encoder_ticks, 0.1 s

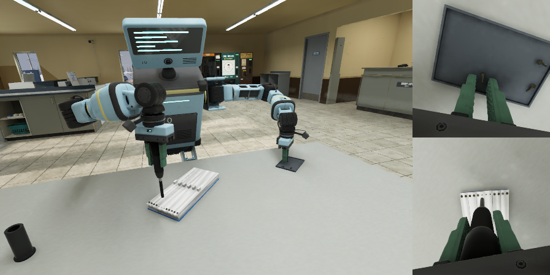R joints 121 21 -78 82 -95 102 97, 574 -98 203, 6 -3 -100, -58 -81 -1, 34. L joints 125 95 -115 111 -99 72 58, 358 531 18, 0 2 -100, 64 -76 -2, 16. Torso joints 368. Base. Camera 1173 -84 474, -92 23 -32, 25 97 -4
3419,2283,1156,2985,967,3207,3147,34,3472,3127,740,3313,917,2870,2711,16,368,0,0,2048

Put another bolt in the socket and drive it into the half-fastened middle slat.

3420,2283,1157,2986,968,3208,3148,0,3468,3125,737,3311,916,2863,2712,11,368,0,0,2048
